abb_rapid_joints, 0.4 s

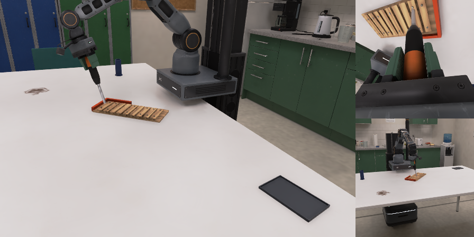R joints -2 39 79 12 80 -40, 541 56 200, -31 19 -93, 57 -75 -34, 33. Torso joints 480. Base. Camera 726 1208 469, -42 -81 -41, -89 45 3
MoveAbsJ [-2.2,39.5,78.8,11.5,80.3,-40.5], vmax, fine, tool0;
g_MoveTo 33.2;
Set_torso [479.9];
Set_base [0.0,0.0,0.0];

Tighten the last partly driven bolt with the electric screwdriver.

MoveAbsJ [-10.7,31.9,87.5,-0.8,69.7,-34.3], vmax, fine, tool0;
g_MoveTo 0.1;
